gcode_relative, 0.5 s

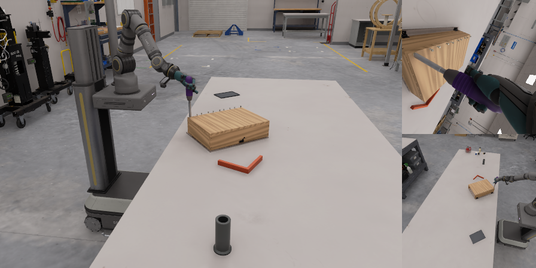R 507 -329 227, 44 -79 -43, 87 49 -3, 0, tips 54 81 66, 17 29 73, 4 23 58. Base. Camera 784 -1667 607, -16 90 -40, 99 17 -1

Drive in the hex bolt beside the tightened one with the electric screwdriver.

G91 G1 X5.8 Y5.4 Z11.7
